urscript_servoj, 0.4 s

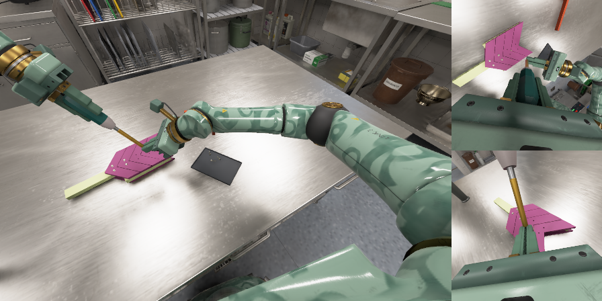R joints 80 20 -85 88 -116 34 -14, 573 97 92, 28 79 -54, 94 -34 0, 3. L joints 110 34 -93 61 -88 108 -26, 604 182 223, -18 -49 -85, -29 -80 53, 30. Torso joints 232. Base. Head -18 52. Camera 185 -24 499, 58 -19 -79, -32 -95 0
servoj([1.3932, 0.3564, -1.4844, 1.5430, -2.0184, 0.5879, -0.2361]) # right
rq_move(249) # right
servoj([1.9169, 0.5899, -1.6312, 1.0694, -1.5388, 1.8817, -0.4606]) # left
rq_move(186) # left
set_torso([0.232])
set_base([0.000, 0.000, 0.0000])
set_head([-0.3214, 0.9062])

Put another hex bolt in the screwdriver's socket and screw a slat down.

servoj([1.3914, 0.3586, -1.4848, 1.5454, -2.0196, 0.5872, -0.2351]) # right
rq_move(214) # right
servoj([1.9179, 0.5912, -1.6299, 1.0698, -1.5376, 1.8821, -0.4605]) # left
rq_move(254) # left
set_head([-0.3191, 0.9063])
